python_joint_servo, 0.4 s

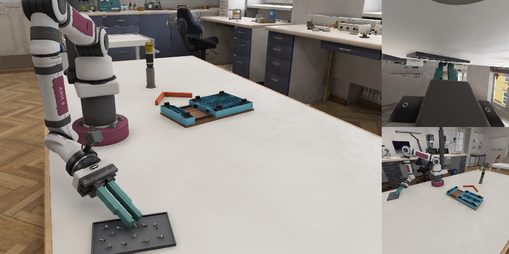R joints 113 62 119 107 79 -24, -12 -476 783, 43 -81 -41, 88 47 0, 11. Camera -107 -1009 1186, 35 86 -38, 93 -38 0
arm.servo_j([1.968, 1.089, 2.078, 1.862, 1.383, -0.420])
arm.gripper.move(0.011)

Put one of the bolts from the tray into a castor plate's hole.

arm.servo_j([1.967, 1.099, 2.071, 1.862, 1.387, -0.424])
